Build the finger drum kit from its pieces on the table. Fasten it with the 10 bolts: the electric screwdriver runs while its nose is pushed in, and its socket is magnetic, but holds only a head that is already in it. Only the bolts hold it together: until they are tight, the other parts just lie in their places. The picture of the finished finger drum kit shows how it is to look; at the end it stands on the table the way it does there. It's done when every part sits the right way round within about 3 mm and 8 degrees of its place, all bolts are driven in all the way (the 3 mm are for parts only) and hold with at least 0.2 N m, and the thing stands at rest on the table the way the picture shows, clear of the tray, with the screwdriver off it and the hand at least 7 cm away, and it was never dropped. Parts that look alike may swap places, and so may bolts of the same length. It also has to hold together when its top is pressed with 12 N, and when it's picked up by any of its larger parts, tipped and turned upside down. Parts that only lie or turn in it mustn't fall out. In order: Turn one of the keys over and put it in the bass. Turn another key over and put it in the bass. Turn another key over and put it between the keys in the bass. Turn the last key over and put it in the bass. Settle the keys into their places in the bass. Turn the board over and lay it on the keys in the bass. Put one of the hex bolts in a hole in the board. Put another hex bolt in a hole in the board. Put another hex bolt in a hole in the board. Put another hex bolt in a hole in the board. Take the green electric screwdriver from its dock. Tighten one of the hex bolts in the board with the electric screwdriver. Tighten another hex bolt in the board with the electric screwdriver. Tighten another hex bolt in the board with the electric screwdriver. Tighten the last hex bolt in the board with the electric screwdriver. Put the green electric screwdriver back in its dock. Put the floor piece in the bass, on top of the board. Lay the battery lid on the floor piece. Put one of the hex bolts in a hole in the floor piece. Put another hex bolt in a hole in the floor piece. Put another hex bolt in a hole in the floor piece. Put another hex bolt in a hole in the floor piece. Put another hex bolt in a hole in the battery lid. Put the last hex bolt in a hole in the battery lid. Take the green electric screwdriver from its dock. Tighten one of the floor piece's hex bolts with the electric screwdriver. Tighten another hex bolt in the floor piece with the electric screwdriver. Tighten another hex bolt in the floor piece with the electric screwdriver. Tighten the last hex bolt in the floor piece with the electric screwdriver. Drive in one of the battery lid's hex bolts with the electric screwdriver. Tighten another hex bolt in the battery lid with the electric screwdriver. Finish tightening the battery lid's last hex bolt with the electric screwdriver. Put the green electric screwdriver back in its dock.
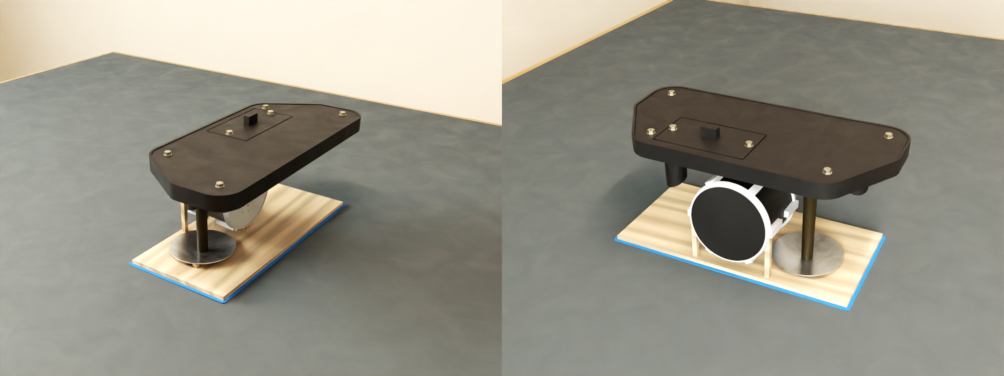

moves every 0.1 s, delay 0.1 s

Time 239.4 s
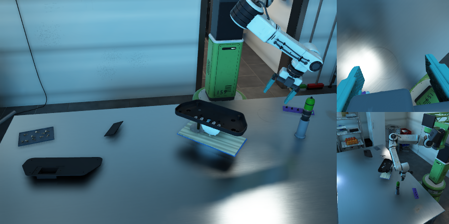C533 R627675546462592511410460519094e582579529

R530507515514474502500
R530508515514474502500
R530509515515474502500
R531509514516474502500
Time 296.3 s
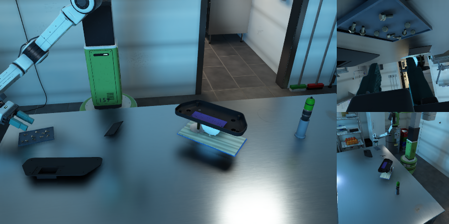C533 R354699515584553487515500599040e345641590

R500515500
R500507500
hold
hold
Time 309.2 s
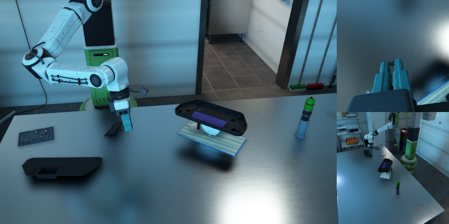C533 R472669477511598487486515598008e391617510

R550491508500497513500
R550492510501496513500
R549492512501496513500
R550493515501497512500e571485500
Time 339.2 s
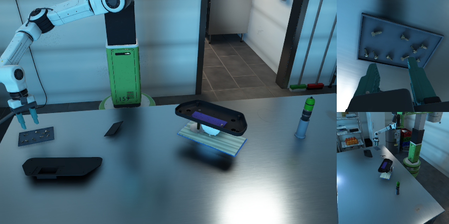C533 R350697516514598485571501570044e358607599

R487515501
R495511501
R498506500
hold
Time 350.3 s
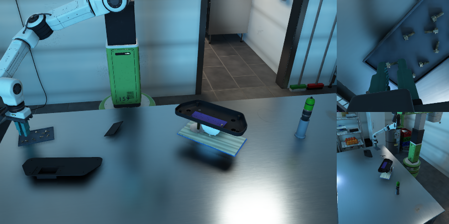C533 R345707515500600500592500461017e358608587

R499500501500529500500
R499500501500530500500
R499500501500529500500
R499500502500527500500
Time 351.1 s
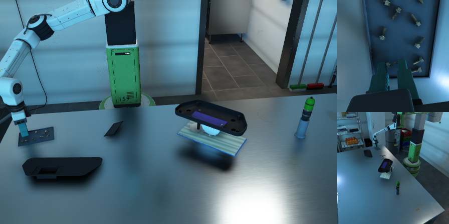C533 R344707516501600500543499410017e359610588

R501505501500505500500
R500506501
R500506500
R500504500
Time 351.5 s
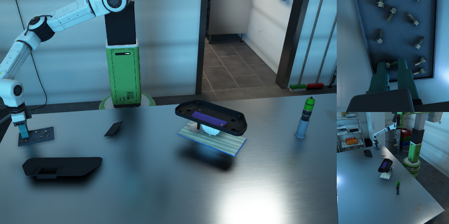C533 R345710516501600500539499408017e359611588

hold
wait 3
R500500500500500500507
hold
hold
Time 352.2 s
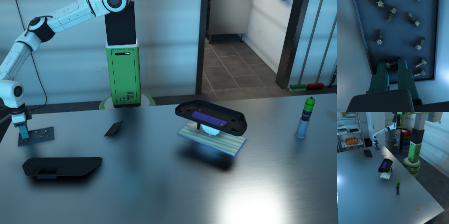C533 R345710516501600500539499408019e359611587

hold
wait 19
R500499500
R500496500
R500490500
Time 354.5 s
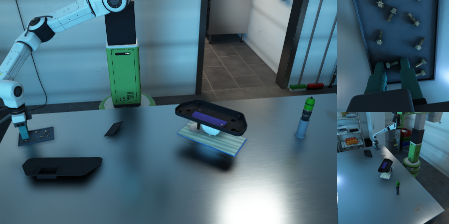C533 R345709516501600500539499408024e359611587

R500488500498497500500
R500491499495492498504e499501514
R500494499491486497500
R500496499489482497500
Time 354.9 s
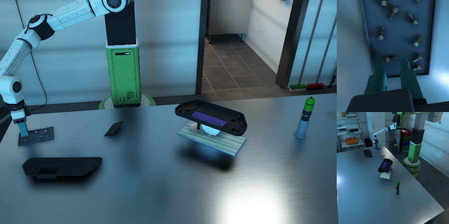C533 R344706516503600493549492413024e359611593

R501496499486479498500
R501497499484477498500
R500496500483477499500
R501496500483477501500
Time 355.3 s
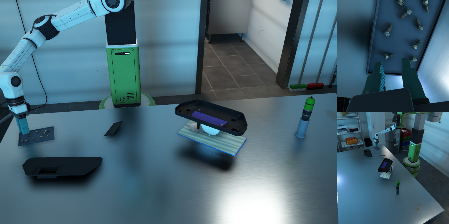C533 R345704516511596474573474437028e361616604

R502496500483477502500
R502496500482478503500
R501496501481479504500
R501496501481479505500
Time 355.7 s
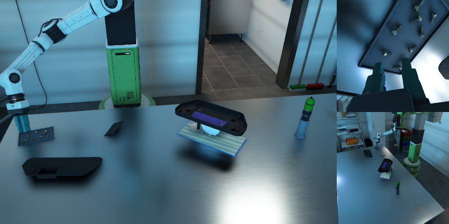C533 R345702516520586452591466476028e367624613

R501496501480479507500
R502496501480480508500
R502496502480482508500
R502496502479483509500
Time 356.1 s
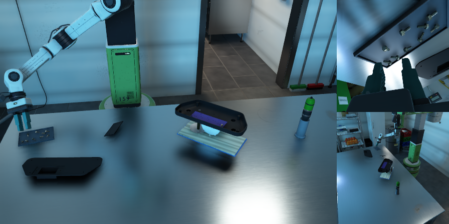C533 R346700516527572436596475512028e375635618

R501496503480484510500
R501496503481486510500
R501498503483488509500
R501500502486491508500
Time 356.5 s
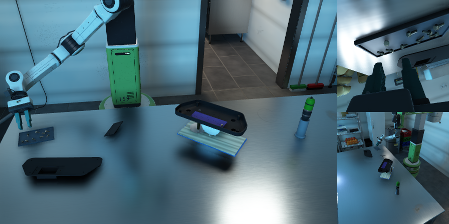C533 R346699517531558425594492533028e383643619

R500502501491494506500
R500505501495497503500
R500506501
R500504500
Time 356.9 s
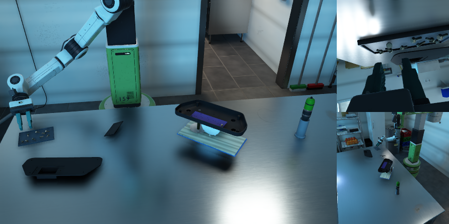C533 R346701518533553422592500539028e386646617

hold
hold
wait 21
R500500500500499500497
R501504499
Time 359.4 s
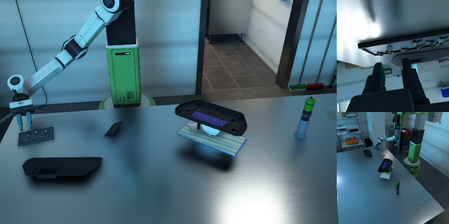C533 R346701518533553422592500539028e385646617

R501507498500499500500
R501508498
R500507499500500500497
R501507499
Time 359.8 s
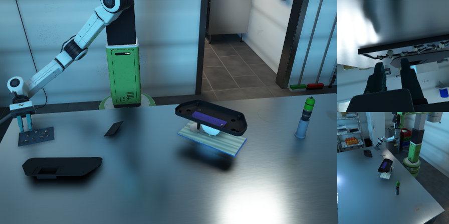C533 R347705517534553422592500540022e385646615

R501507499500500500497
R500505500
R499504500500500500496
R500503500
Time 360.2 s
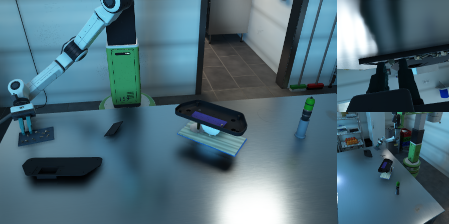C533 R347707517534553422592500540015e386647613

R500502500
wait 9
R501501500
R501501500500500500495
hold
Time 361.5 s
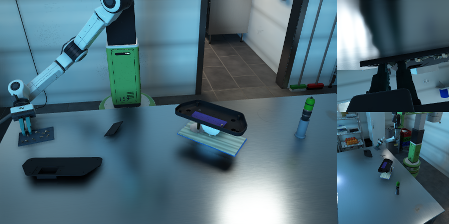C533 R347707517534553422592500540015e386647613

hold
R500501500501500500504
R500501500501499500504
hold
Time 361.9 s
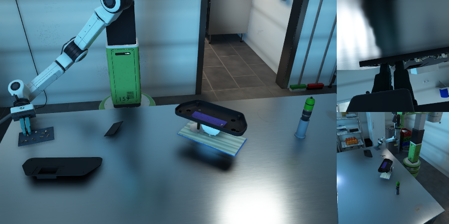C533 R347707517534553422592500540009e386647613

R501501500500500500500
R501501500500500501504
hold
hold
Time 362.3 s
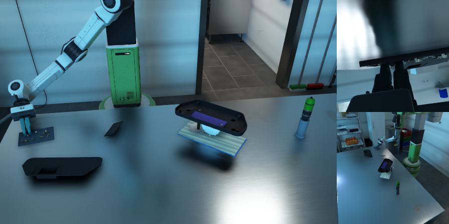C533 R347707517534553422592501540008e386647613

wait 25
R500500500
R501495500
R502488499
R508482496500499502500
R517481492499497505500
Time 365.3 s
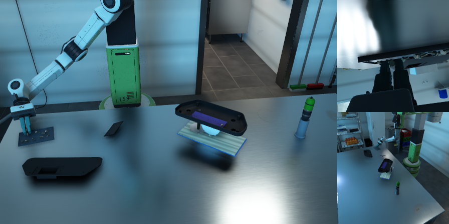C533 R347704517534553422591501540008e386646616

R529483486498495509500
R538485481498493512500
R545486478498491514500
R547486479498489516500
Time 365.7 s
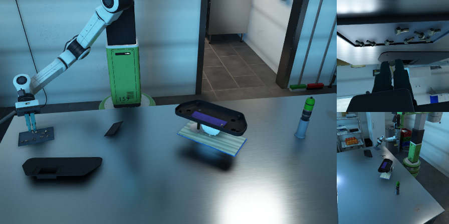C533 R361697510532557424587515547008e389647621

R548486479498488517500e502499504
R549485479498487518500
R550485480498486518500
R549486481498486519500
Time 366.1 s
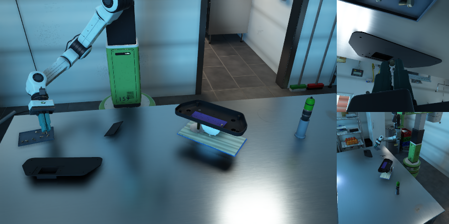C533 R381691501530562428570537561008e387645622

R550487483498485520500e487492489
R551487485498483520500
R551487487498483520500e486494479
R551488489499482521500
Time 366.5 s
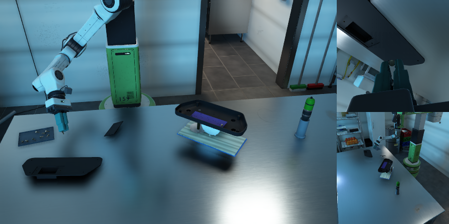C533 R402686494526568432541556572008e381642615

R552489491499481521500e489497469
R553490493499480521500
R553490495500480521500e494498459
R553490497500479521500
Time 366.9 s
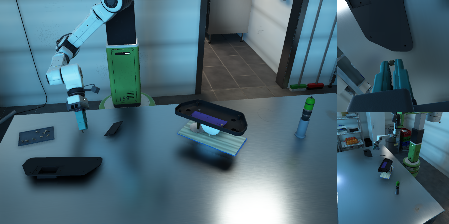C533 R425681490522575438501564577008e377641600

R553491499500478520500e497497449
R553492501501478520500
R554492505501478519500e506495441
R554492508501478518500
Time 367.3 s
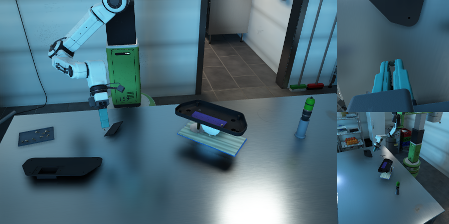C533 R447677490518581445458557571008e377639577

R553493510501478517500e518494439
R552493510502478517500
R553493513502478516500e531493439
R553494515502478515500
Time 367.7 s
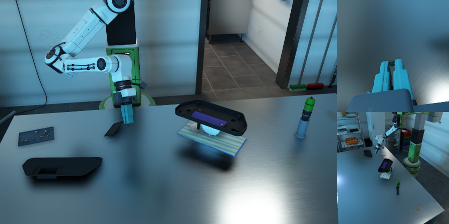C533 R473674495513587452422538549008e387636550

R552495517502479513500e543493447
R552495518503480513500e547484445
R552495519503480512500e551468440
R552495520502481511500e555464444
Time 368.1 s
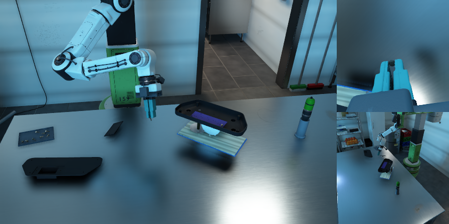C533 R495672503508591459405520524008e407628526

R552496521503482510500e561468454
R552495522503483509500e564472464
R549495520503485507500
R544497519502486506500
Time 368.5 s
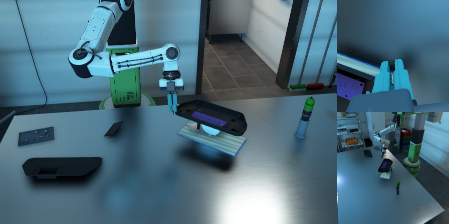C533 R514671511506593463400507503008e433616511

R535502516502489505500
R527507513502492504500
R515510507e517506502
R506510503500498500500
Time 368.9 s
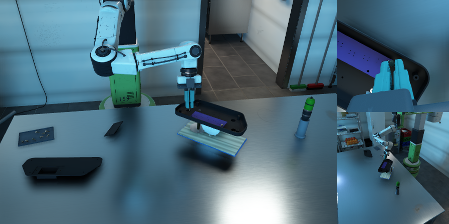C533 R528672517504594467401500488008e447616509

R501507500
hold
hold
hold
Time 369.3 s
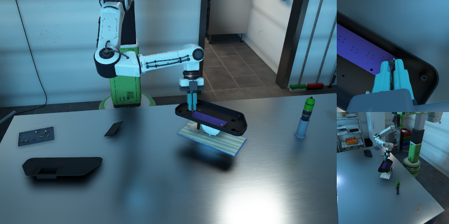C533 R528675517504594467401500488008e447617510

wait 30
R500501500
R499505500
R499508499
R499508499
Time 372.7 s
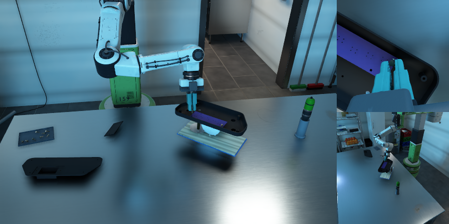C533 R528676517504594467401500488008e447618510

R500505500
R500502500
hold
R500500500
